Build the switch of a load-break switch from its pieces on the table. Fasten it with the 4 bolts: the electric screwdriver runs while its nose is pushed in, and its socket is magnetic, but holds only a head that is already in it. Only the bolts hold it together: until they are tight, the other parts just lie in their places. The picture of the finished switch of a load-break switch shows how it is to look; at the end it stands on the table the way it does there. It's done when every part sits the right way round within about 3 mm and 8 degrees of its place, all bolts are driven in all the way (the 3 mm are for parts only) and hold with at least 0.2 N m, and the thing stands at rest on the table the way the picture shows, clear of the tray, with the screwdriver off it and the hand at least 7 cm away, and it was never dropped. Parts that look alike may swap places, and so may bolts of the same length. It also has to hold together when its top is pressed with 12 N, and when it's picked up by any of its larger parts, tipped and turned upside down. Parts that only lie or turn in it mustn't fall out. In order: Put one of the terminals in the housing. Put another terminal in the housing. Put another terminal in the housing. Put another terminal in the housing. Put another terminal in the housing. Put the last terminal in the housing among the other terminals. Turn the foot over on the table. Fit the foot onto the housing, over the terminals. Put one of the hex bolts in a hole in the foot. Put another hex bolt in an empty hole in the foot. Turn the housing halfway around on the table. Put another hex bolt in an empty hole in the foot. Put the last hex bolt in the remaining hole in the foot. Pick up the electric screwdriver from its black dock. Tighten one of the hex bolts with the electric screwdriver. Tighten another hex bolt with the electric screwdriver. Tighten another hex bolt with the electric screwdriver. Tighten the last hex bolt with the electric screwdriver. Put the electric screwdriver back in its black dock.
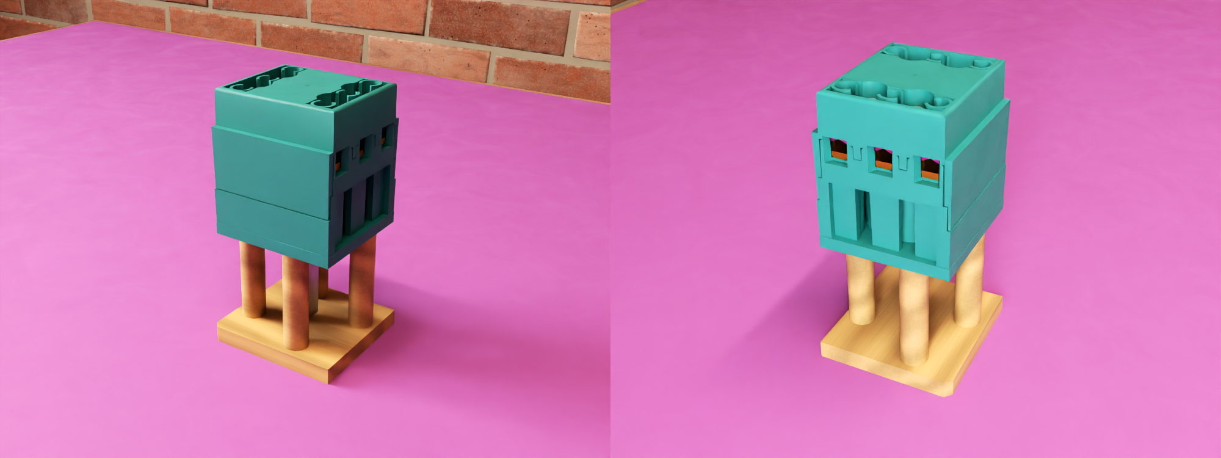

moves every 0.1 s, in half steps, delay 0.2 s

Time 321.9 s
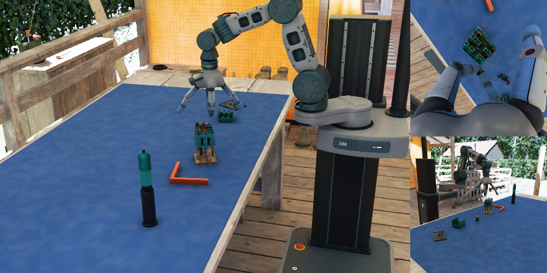C524 R501659676500600500490500599005t500488657i612500648m500513657r388500648e563565653

hold
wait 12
R501500496501500503500
R503502481502502516500
R509506462502502530500
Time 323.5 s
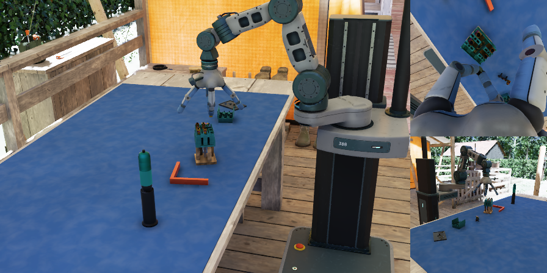C524 R501659676500600501490499599005t500488657i612500648m500513657r388500648e563565653

R515508445504502544500
R517510439505504547500
R515514450505504539500
R509518465503502528500
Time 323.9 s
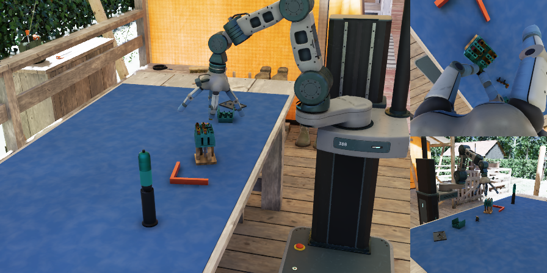C524 R502661670481598502491496600005t500488657i611500648m500513657r389500648e574562646

R504522483502500516500
R500522493
hold
R500504500
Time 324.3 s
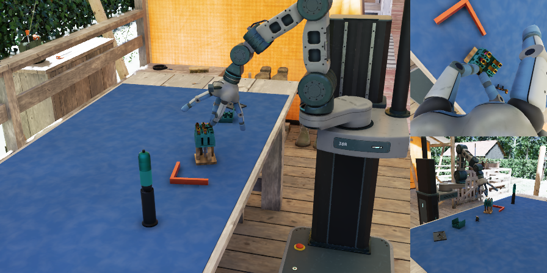C524 R504664662461592505494492600005t500488657i611500648m500513657r389500648e583560640

hold
hold
hold
hold
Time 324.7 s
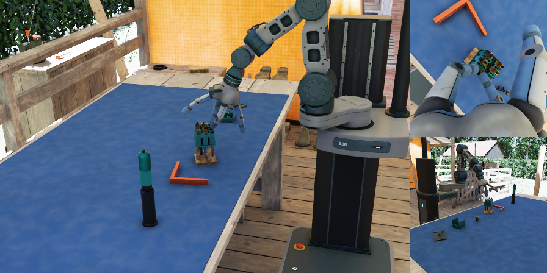C524 R504666662460592505494492600005t500488657i611500648m500513657r389500648e582561640

R500500500
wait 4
Rm500496498
R500502500
R499504502
R497506501
R497506501
R500504500t500503498
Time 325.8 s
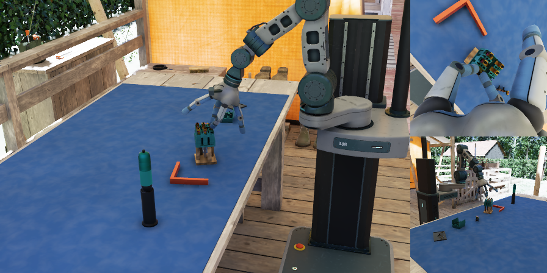C524 R504666662461592505494492600005t500488657i611500648m500513657r389500648e582561640

R502502501
R504502501
R504502501m500495498
R503500499501500496500
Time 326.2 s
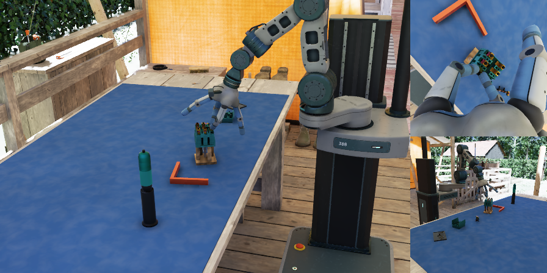C524 R503667662460592505494492600005t500489657i611500648m500513657r389500648e581561641

R498498499501500484500
R493498500502500472500
R490500501504500466500t500503499
R488500499504500466500
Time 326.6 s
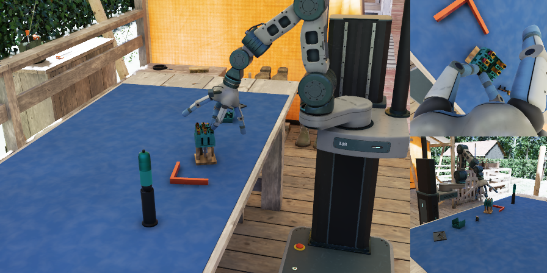C524 R504667662465593505494492599005t500489657i611500648m500513658r389500648e580561641

R489502498502500468500
R491502499503500473500
R493502500503500481500
R496504499501500488500
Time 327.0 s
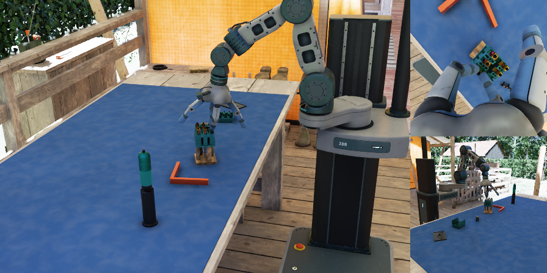C524 R503667662488599507492492599005t500489657i611500648m500513658r389500648e569563642

R498504503496500495500
R497504505489500498500
R497504505484500499500
R497504505484500499500
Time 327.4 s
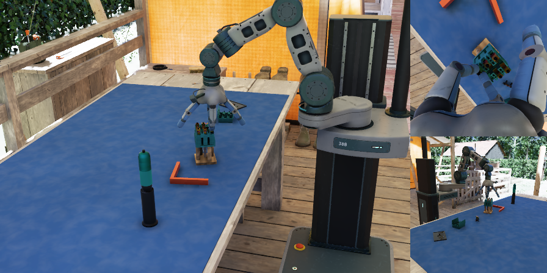C524 R502668662498600507491492599005t500489657i611500648m500513658r389500648e563565644

hold
hold
R501500498
hold
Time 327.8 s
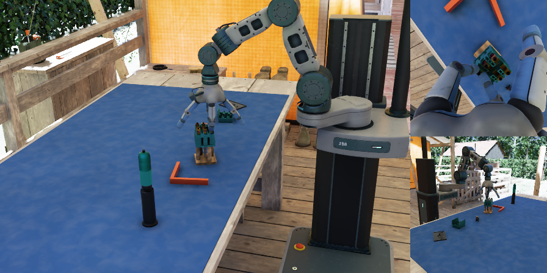C524 R501669663499600498491502600005t500489657i611500648m500513658r389500648e561566648

hold
Rt500502499m500497498
Rt500501500m500499500
Rt500498500m500502500
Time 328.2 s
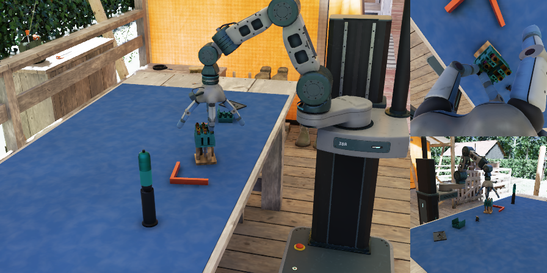C524 R501669662499600498491502600005t500489657i611500648m500513658r389500648e562566648

Rt500496500m500504500
Rt500494500i502500499m500505500r498500498
Rt500495500i507500495m500504500r493500495
Ri509500493r490500493
